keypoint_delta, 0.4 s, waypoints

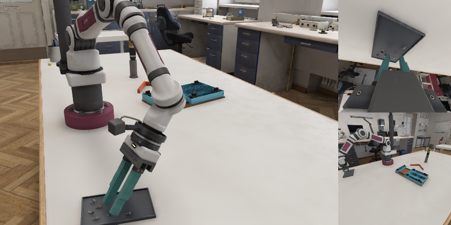R -116 397 486, -47 83 -29, 54 1 -84, 27. Camera 1186, 0 38 93, 100 0 0

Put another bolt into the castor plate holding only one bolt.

R544550526427405459432405451
